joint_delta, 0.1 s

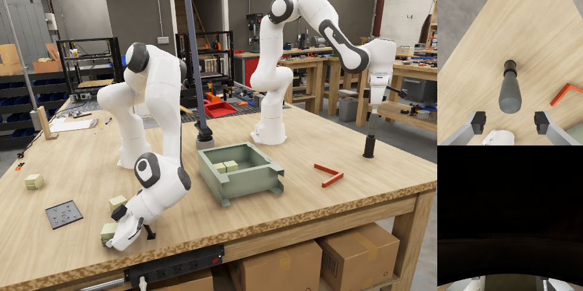R joints 35 52 -34 107 -31 52 -46, 629 -449 29, -17 -79 -59, 98 -20 0, 68. L joints -19 -3 -20 138 -1 45 -174, 431 667 230, 0 0 -100, 70 -71 0, 62. Camera 1413 -333 582, -89 26 -37, 30 95 -5

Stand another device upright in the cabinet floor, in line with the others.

R500501501498501501500460
